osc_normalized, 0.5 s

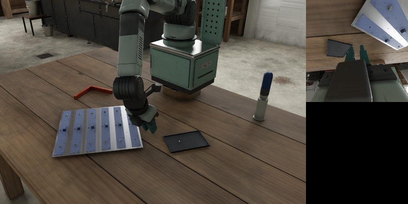R 410 185 65, -46 -7 -89, 14 -99 0, 20. Camera 975 748 609, -63 -61 -48, -70 72 0

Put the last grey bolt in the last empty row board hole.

[-0.294, 0.351, -0.014, -0.112, 0.538, 0.163, 0.57]
